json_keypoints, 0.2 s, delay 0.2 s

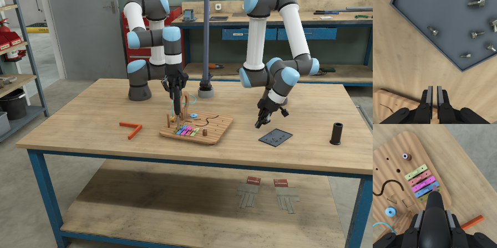R 544 -51 231, 2 0 -100, 74 -68 1, 30. L 493 334 72, -9 -43 -90, 97 15 -17, 6. Camera 1915 318 796, -87 -21 -46, -21 98 -5
{"right": {"points": [542.3, -51.9, 350.9, 525.9, -34.4, 230.7, 562.9, -68.3, 231.2]}, "left": {"points": [503.5, 385.5, 180.2, 505.8, 336.1, 70.1, 480.5, 332.1, 74.5]}}

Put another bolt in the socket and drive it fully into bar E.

{"right": {"points": [542.0, -51.7, 352.0, 529.1, -37.5, 231.9, 559.1, -64.9, 232.3]}, "left": {"points": [509.3, 378.0, 183.8, 515.5, 341.7, 68.8, 489.0, 350.7, 67.9]}}
